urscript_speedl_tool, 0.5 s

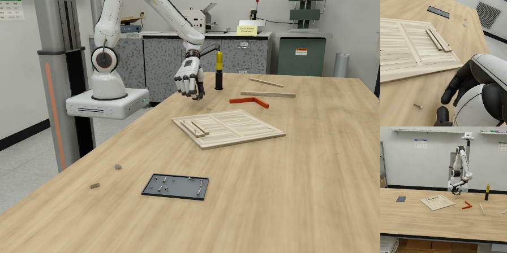R 35 370 1349, 22 97 -14, -42 -3 -91, 0, tips 24 53 155, 26 81 157, 9 61 105, -14 57 93, -30 55 84. Base. Camera 1167, 0 34 94, 100 1 0

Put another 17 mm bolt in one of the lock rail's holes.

speedl(in_tool([0.055, -0.003, 0.062, -0.02, 0.01, 0.05]), a=5)
rq_move(255)
set_thumb([0.000, 0.000, 0.000])
set_index([0.000, 0.000, 0.000])
set_middle([0.000, 0.000, 0.000])
set_ring([0.000, 0.000, 0.000])
set_little([0.000, 0.000, 0.000])
set_base([0.000, 0.000, 0.000])
